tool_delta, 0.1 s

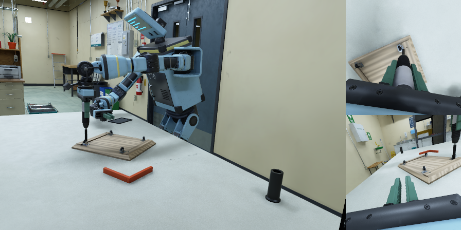R -348 342 1466, 68 4 -73, -73 0 -68, 12. L -387 258 1136, 0 100 0, -55 0 84, 31. Base. Camera 419, 1 20 98, 100 -6 0

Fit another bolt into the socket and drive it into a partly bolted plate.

R499501500500500500500 L500499509501500500469 B500500500
